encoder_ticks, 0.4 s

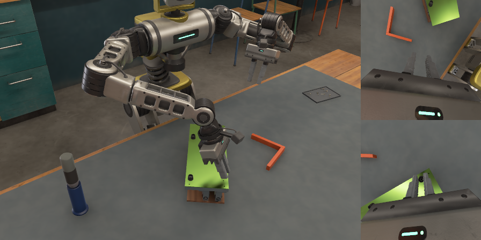R joints 100 45 -113 94 -92 54 20, 542 -190 106, 32 18 -93, 51 -86 0, 14. L joints 57 52 -37 134 -88 100 1, 336 147 214, 12 -36 -92, -95 -31 0, 26. Torso joints 351. Base. Camera 998 -710 785, -64 50 -59, 61 79 1
3187,2560,768,3121,1003,2660,2277,14,2694,2636,1631,3568,1046,3187,2057,26,351,0,0,2048

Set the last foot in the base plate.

3175,2554,764,3115,992,2650,2287,0,2694,2636,1631,3568,1047,3187,2057,26,351,0,0,2048
